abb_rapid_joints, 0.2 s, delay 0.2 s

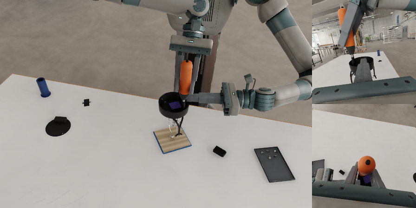R joints 109 12 -99 115 -110 86 -76, 599 38 1059, 57 0 -82, 1 -100 0, 36. L joints 29 46 -42 114 -56 35 -68, 542 53 978, 18 -98 -3, -98 -18 0, 0. Torso joints 687. Base. Camera 1274 125 1626, -71 -19 -68, -26 97 -1
T_ROB_R: MoveAbsJ [108.5,11.7,-98.6,114.7,-109.6,86.0,-75.6], vmax, fine, tool0;
T_ROB_R: g_MoveTo 36.5;
T_ROB_L: MoveAbsJ [29.1,45.7,-41.7,113.8,-55.9,35.2,-67.6], vmax, fine, tool0;
T_ROB_L: g_MoveTo 0.0;
Set_torso [687.4];
Set_base [0.0,0.0,0.0];

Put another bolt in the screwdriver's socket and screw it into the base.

T_ROB_R: MoveAbsJ [108.3,11.7,-98.7,114.7,-109.8,85.9,-75.3], vmax, fine, tool0;
T_ROB_R: g_MoveTo 26.5;
T_ROB_L: MoveAbsJ [29.2,45.8,-41.9,113.7,-56.0,35.3,-67.4], vmax, fine, tool0;
